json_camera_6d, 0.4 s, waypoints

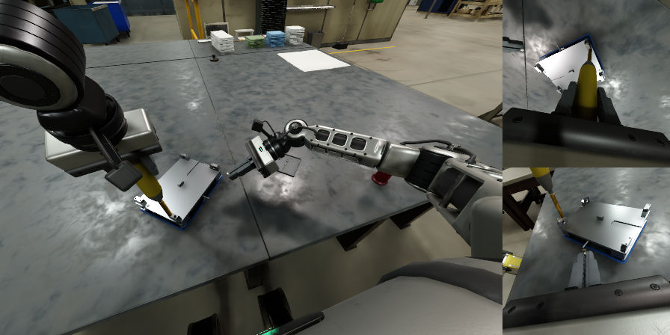R -52 20 500, -83 53 15, -32 -69 65, 2. L -204 9 322, -14 46 88, -88 35 -32, 34. Base. Head -18 47. Camera 461, 0 -68 -73
{"right": {"position": [-0.052, 0.020, 0.500], "rotation": [-0.451, -0.497, -0.741, -0.318, -0.686, 0.654], "gripper": 0.002}, "left": {"position": [-0.204, 0.009, 0.322], "rotation": [0.456, 0.818, -0.351, -0.878, 0.351, -0.324], "gripper": 0.034}, "base": [0.000, 0.000, 0.000], "head": [-0.317, 0.818]}

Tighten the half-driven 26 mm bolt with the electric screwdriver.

{"right": {"position": [-0.052, 0.020, 0.500], "rotation": [-0.452, -0.497, -0.741, -0.318, -0.686, 0.654], "gripper": 0.000}, "left": {"position": [-0.205, 0.000, 0.312], "rotation": [0.456, 0.815, -0.357, -0.879, 0.350, -0.324], "gripper": 0.000}, "base": [0.000, 0.000, 0.000], "head": [-0.316, 0.818]}
